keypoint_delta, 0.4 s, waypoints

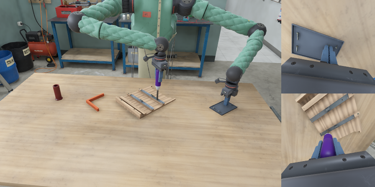R 109 585 1118, -2 100 -1, -41 0 91, 33. L 541 745 1088, 0 100 1, 77 -1 64, 2. Base. Camera 760, 0 53 85, 100 0 0

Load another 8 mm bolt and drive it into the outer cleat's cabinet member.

R500504500486501531513501470 L500501500497500497504500503 B500500500
